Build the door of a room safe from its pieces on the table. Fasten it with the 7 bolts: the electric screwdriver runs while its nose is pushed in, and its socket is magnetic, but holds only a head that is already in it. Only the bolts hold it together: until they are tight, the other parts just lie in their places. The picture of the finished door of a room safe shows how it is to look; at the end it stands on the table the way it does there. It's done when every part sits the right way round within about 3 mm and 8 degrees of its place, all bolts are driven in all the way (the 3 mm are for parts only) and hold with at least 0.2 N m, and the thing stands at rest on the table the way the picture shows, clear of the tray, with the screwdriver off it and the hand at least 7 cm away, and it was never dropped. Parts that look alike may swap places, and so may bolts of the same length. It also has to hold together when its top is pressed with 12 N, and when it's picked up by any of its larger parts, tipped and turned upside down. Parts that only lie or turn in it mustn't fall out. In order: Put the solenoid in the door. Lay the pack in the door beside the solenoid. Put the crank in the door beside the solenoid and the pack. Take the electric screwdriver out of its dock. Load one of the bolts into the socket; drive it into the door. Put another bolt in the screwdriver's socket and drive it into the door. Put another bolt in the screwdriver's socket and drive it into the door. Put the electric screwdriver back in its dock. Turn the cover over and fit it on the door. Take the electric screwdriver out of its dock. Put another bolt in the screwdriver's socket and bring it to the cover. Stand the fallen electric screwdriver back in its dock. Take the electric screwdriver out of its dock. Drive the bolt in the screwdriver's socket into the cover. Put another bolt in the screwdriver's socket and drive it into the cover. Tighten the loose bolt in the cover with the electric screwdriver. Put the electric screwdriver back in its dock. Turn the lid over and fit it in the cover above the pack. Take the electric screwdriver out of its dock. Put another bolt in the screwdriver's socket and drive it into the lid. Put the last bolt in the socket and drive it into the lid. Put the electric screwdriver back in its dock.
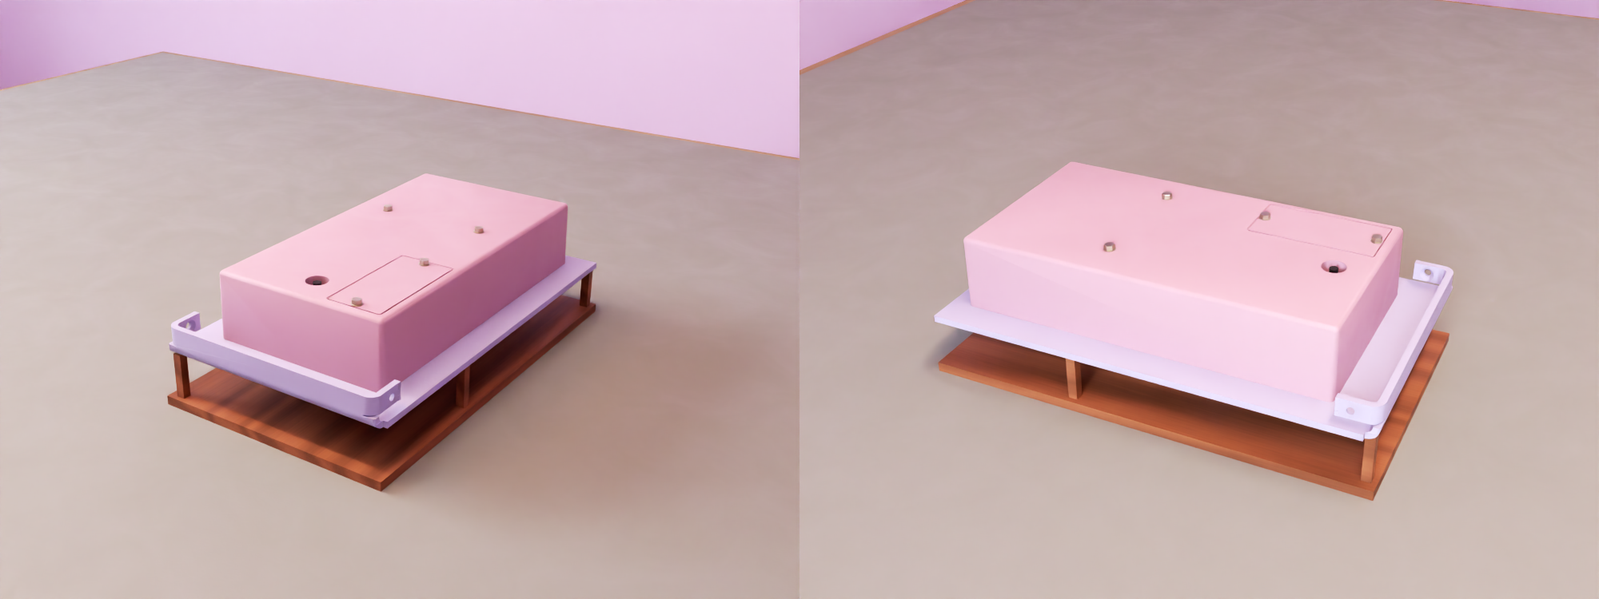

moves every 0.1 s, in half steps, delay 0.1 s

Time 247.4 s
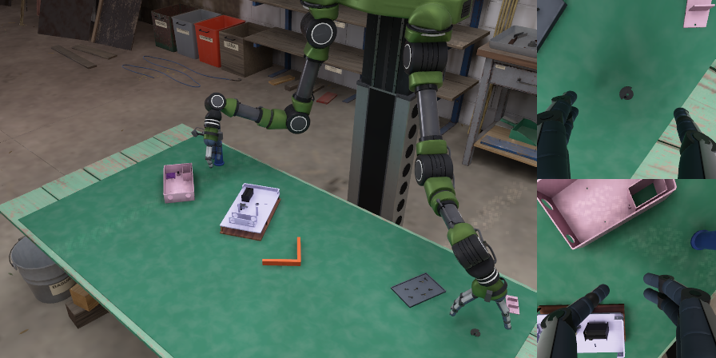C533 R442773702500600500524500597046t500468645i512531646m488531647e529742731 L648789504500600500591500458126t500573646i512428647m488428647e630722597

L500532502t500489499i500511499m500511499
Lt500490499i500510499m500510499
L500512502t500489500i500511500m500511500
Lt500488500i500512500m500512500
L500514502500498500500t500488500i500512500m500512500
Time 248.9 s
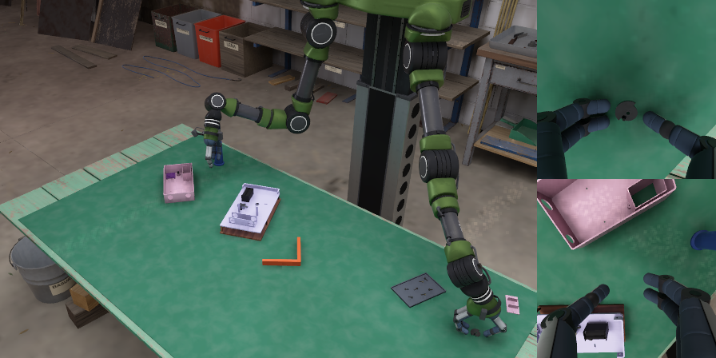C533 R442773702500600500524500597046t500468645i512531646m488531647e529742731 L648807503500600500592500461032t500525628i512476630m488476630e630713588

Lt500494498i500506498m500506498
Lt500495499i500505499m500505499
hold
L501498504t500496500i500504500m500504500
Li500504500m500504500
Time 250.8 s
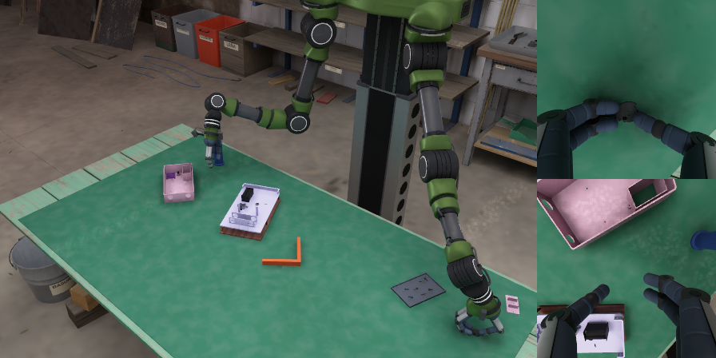C533 R442773702500600500524500597046t500468645i512531646m488531647e529742731 L648807504500600501592500461017t500517627i512483630m488483630e630713588

L502436500t500494498i500505498
L502422500
L501428504m500505498
L501442504
Li500506498
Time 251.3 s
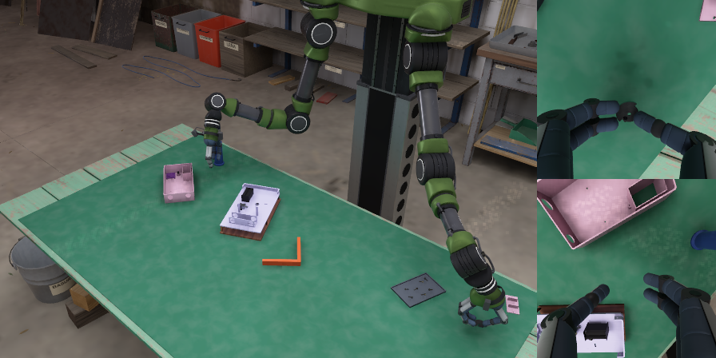C533 R442773702500600500524500597046t500468645i512531646m488531647e529742731 L648795503500600500592500461017t500517628i512483630m488483630e630720595

L500482502t500493497
hold
hold
Lt500493496
hold
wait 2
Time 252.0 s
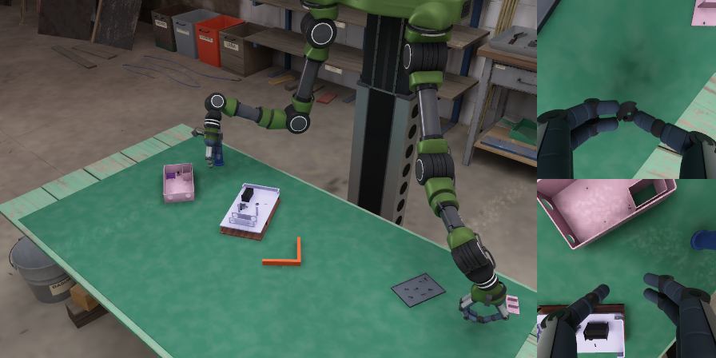C533 R442773702500600500524500597046t500468645i512531646m488531647e529742731 L648793503500600500592500461017t500517628i512483630m488483630e630720595

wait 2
R500492502 L502490502e500490498
R500478502e498478500 L502476502e500476498
R500458502e498458500 L502456502e500456498
R502440502e498440500 L499438504e500438498
R502428502e500426500 L499426504e498424498
R502420502e500418500 L499420504e498416498
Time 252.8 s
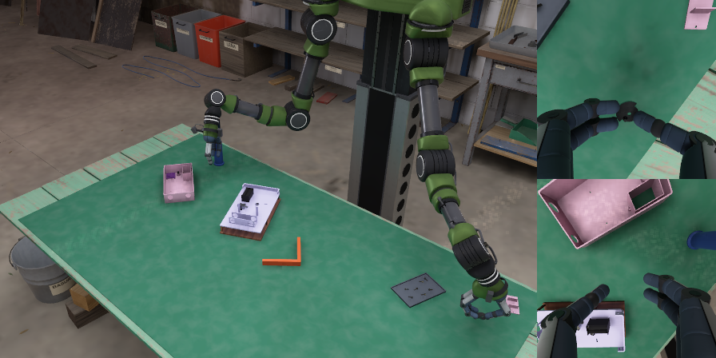C533 R442766702500600500524500597046t500468645i512531646m488531647e528734731 L648786503500600501592500461017t500517628i512483630m488483630e630713595

R500422502e500414500 L500420502e499412496
R500428502e500416500 L500426502e500414498
R500442502e502426500 L500440502e500424498
R500460502e504442501 L501458504e500440500
Lm500505499
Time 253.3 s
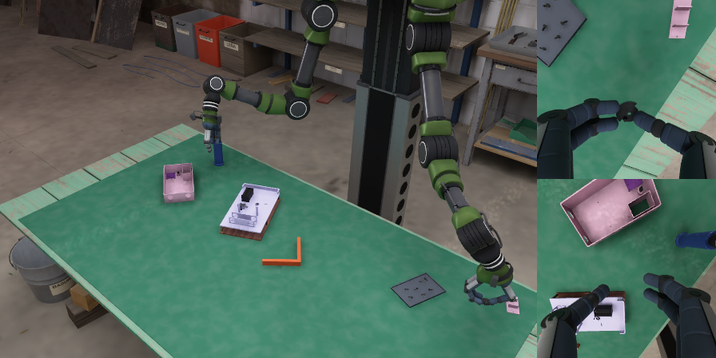C533 R442752702500600500524500597046t500468645i512531646m488531647e528722731 L648772503500600501592501461017t500517628i512483630m488483630e630700595

L501490504
Lm500505498
hold
hold
hold
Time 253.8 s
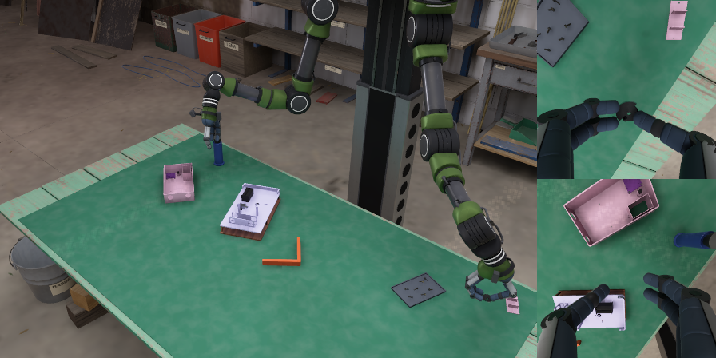C533 R442751702500600500524500597046t500468645i512531646m488531647e528719731 L648771503500600501592500461017t500517628i512483630m488483630e630698595

R501498504
hold
hold
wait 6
Li500505498
hold
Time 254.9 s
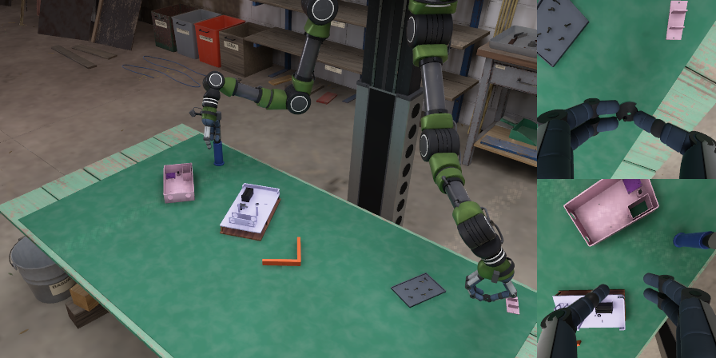C533 R442751702500600500524500597046t500468645i512531646m488531647e529719731 L648771503500600500592500461017t500517628i512483630m488483630e630698595

hold
hold
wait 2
R501496506500502500500t500494500i500506500m500507500 L495498507500502500500
R501480518500506500500t500492500i500508500m500508500 L480500523500508500500t500492496
R502462535500514500500m500507500 L460500544500518500500
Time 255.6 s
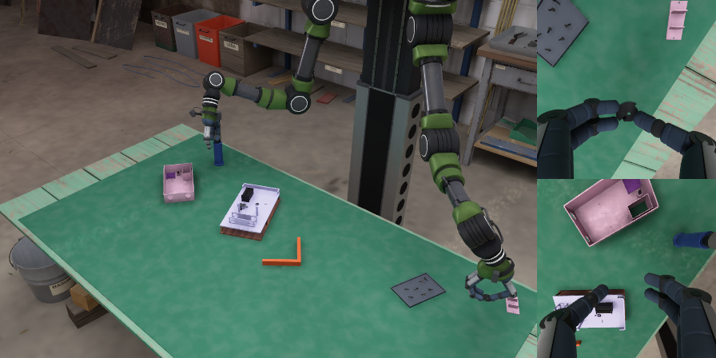C533 R442750703500600500525500597055t500463645i512535646m488535647e529719731 L647771504500600501592500460017t500517628i512483630m488483630e629699596

R502438557500522500500 L437502568500528500500
R502424578500528500500 L420502585500536500500t500493495
R503420600500532500500 L406502597500542500500
R504426616500534500500 L399502600500544500500m500506497
R504442627500534500500 L395502601500544500500t500493496
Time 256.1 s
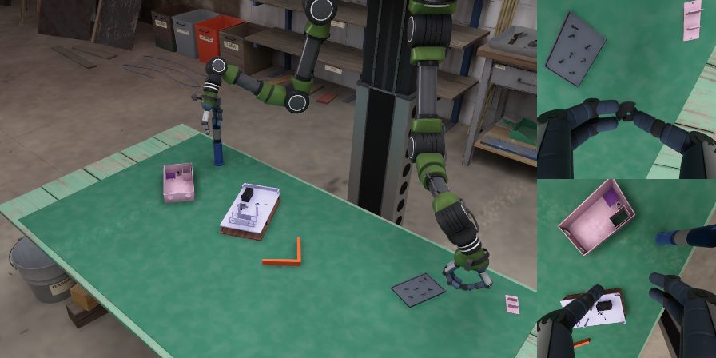C533 R442737718499600500542501591061t500460645i512539646m488538647e528719734 L632771519500600500580500440017t500516627i512483631m488483631e625712616

R505460631500534500500 L395504601500546500500
R503484631500534498500 L395506601502546502500i500506497
R502504626500534498500 L395506601502546502500
R501522610502530498500 L395506599502544502500
R502532590502526500500 L395506599502544500500
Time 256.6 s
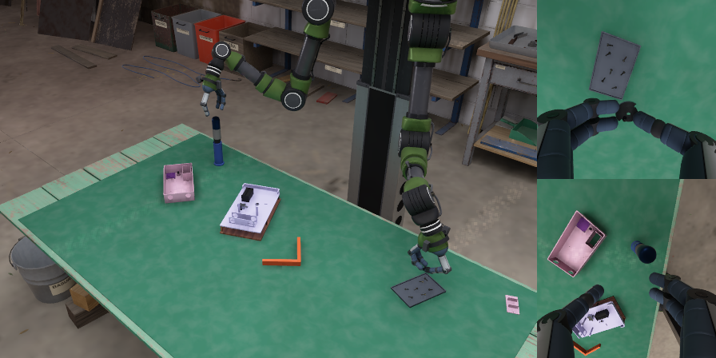C533 R443734744500600499563500578061t500460645i512539646m488538647e527719739 L609772540500600500556500417017t500516627i512483631m488483631e622719636

R503534565502520500500 L399508600500544500500
R502528545502514500500 L399508600500546500500
R502518525 L401508602500546502500
L400506604502546502500
L400506604502544502500
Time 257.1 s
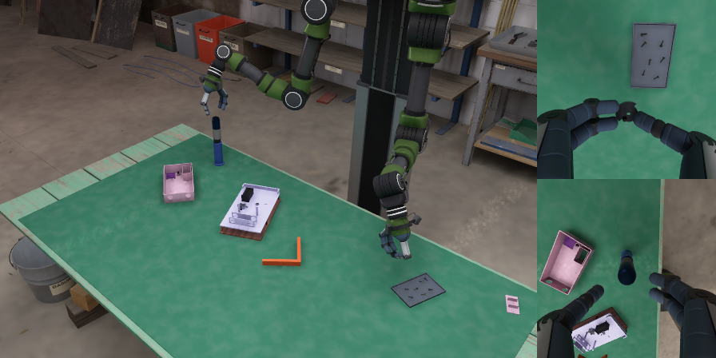C533 R443739751500600500569500573061t500460645i512539646m488538647e529719740 L591774558501600500531500405017t500516627i512483631m488483631e625721651

L401504602502544502500
L401506600502544502500
L401508600502546500500
L399510600502546500500
L397510600502546500500
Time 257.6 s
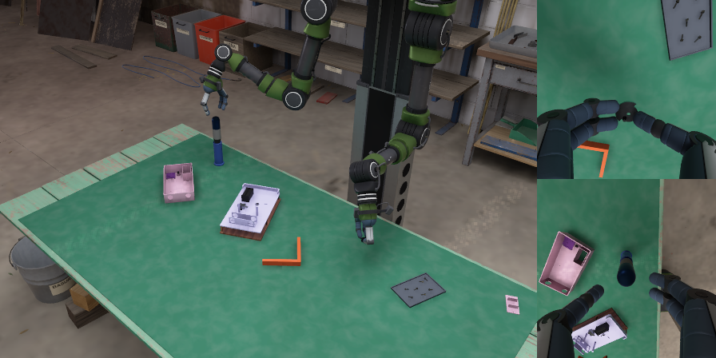C533 R443739751500600500569500573061t500460645i512539646m488538647e529719740 L569775580502600500498500400017t500516627i512483631m488483631e629721659

L395506601502544502500
L394502603502544502500
L396502603502544502500
L398504604502546502500
L399506602502546502500t500494497
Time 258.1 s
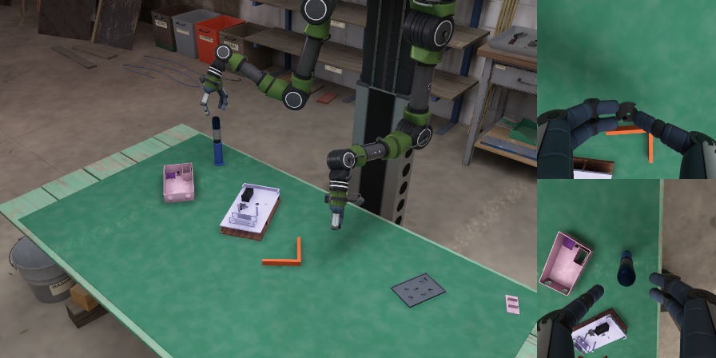C533 R442739751500600500569500573061t500460645i512539646m488538647e529719740 L548776599502600500468500405017t500516627i512483631m488483631e629721658

L399508602502546502500
L397506601502544502500
L397506601502544500500
L397506600502544500500
L397506600502546500500
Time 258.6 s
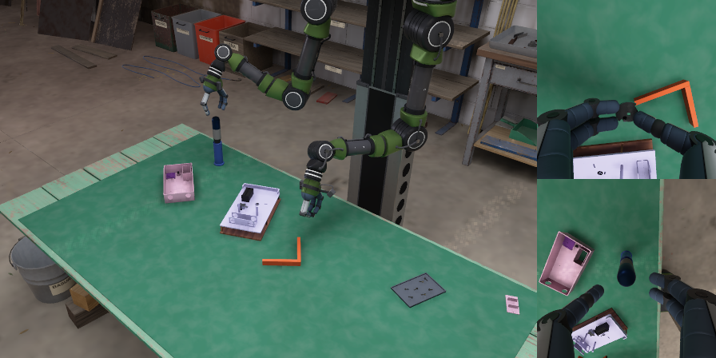C533 R442739751500600500569500573061t500460645i512539646m488538647e529719740 L530778617502600500443501418017t500517627i512483631m488483631e622721656

R504498501 L397508600502546502500
L397508601502546502500
L396506603502544502500
L394506603502544500500
L394506603502544500500
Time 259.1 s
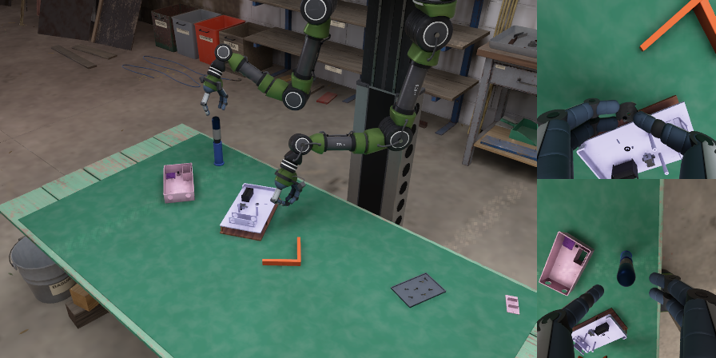C533 R443739751500600500569500573061t500460645i512539646m488538647e529719740 L507780639502600500419501441017t500517627i512483630m488483630e608719656

L397512600502546500500
L402518594502544502500
L412528586502542502500
L433542567502534502500
L457550549502526502500
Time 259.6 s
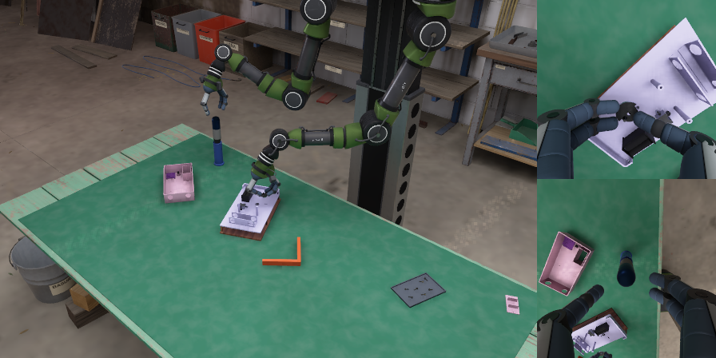C533 R443739751500600500569500573061t500460645i512539646m488538647e529719740 L489785656502600500406502466017t500517627i512483630m488483630e591714659

L479548529
L494538513
L499522504
hold
hold
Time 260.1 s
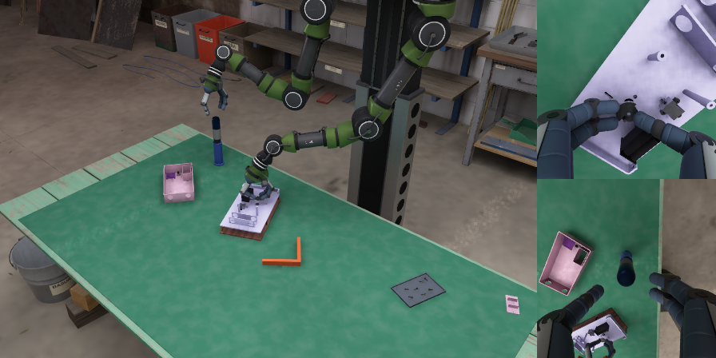C533 R443739751500600500569500573061t500460645i512539646m488538647e529719740 L487791658501600500405501470017t500517627i512483630m488483630e587712660

hold
hold
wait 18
Lm500507496
hold
hold
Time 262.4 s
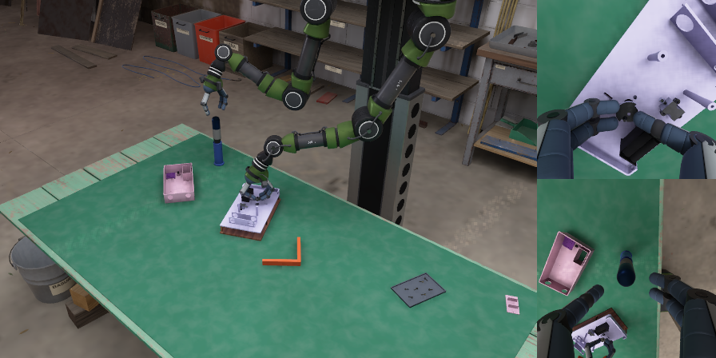C533 R443739751500600500569500573061t500460645i512539646m488538647e529719740 L487791658501600500405501470017t500517627i512483630m488483630e587712660

Lt500494497m500506497
hold
L502500500
L504508499497498506500
L506516499494494511500
L508520499493492515500
